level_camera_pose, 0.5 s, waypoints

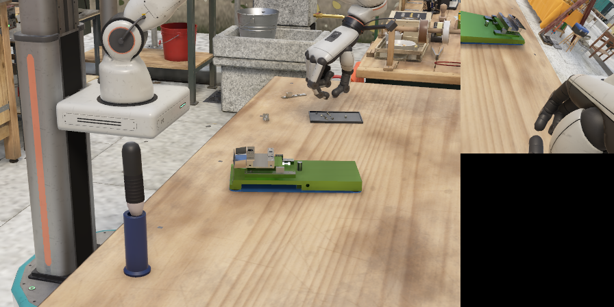R 269 570 2004, -1 100 -1, -88 -1 -48, 1, tips 24 51 154, 26 83 157, 9 62 105, -14 57 94, -30 56 85. Base. Camera 1415, 0 34 94, 100 0 0
R567642751499600499412499452001t500500500i500500500m500500500r500500500l500500500 B500500500

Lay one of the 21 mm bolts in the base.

R567651785500600500403500475001l500500499
